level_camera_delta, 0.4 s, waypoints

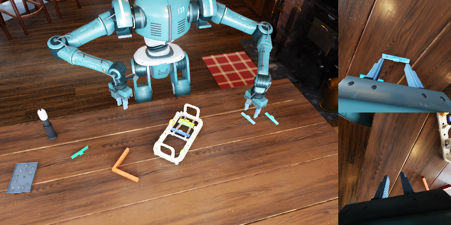R -206 922 930, 0 100 0, 78 0 -63, 31. L 459 1014 986, 0 100 0, -56 0 83, 57. Base. Camera 1074, 2 72 69, 100 -2 0

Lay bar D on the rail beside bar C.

L499538506500499500476 B500500500
